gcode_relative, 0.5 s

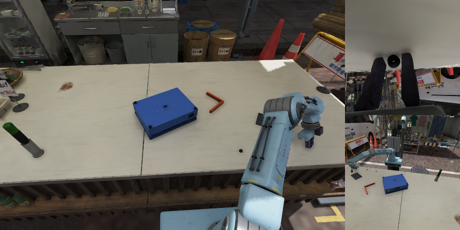R 453 -532 18, -44 -26 -86, 51 -86 0, 23. Base. Camera 21 180 704, 69 -4 -72, -6 -100 0

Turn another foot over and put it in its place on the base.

G91 G1 X0.3 Y0.1 Z-1.2 A-0.6 B1.1 C0.1 S23.0
